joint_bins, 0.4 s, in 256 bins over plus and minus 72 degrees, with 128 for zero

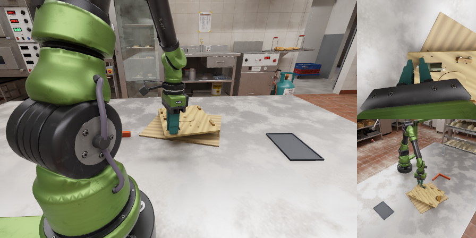R joints 26 20 5 122 -11 46 37, 315 -114 49, -2 5 -100, 95 32 0, 18. Camera -174 -122 314, 90 -2 -43, -3 -100 -1

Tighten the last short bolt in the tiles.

132 128 133 128 124 129 103 44
